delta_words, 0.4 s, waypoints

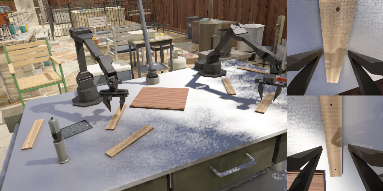R -188 528 1021, 0 100 1, -99 0 16, 54. L 633 558 1076, -16 97 -20, 77 -1 -63, 54. Camera 574, -3 41 91, 100 8 0

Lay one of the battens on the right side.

R tipaway 0 open 1 L left 1 down 2 tipaway 0 close 1
